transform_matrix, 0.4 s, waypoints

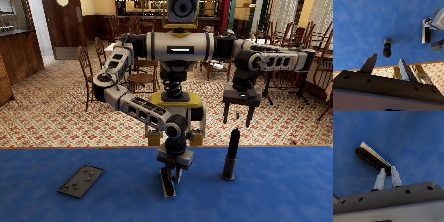R 475 -40 57, 0 0 -100, 48 88 0, 16. L 409 172 245, 0 0 -100, -34 -94 0, 62. Base. Camera 1024 -98 588, -90 4 -44, 4 100 2
right matrix: -0.877 0.481 0.000 0.475 0.481 0.877 0.002 -0.040 0.001 0.002 -1.000 0.057; gripper: 0.016
left matrix: 0.940 -0.340 0.003 0.409 -0.340 -0.940 -0.004 0.172 0.004 0.002 -1.000 0.245; gripper: 0.062
base: 0.000 0.000 0.000

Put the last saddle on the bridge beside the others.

right matrix: -0.998 -0.061 -0.001 0.486 -0.061 0.998 0.004 -0.049 0.001 0.004 -1.000 0.053; gripper: 0.013
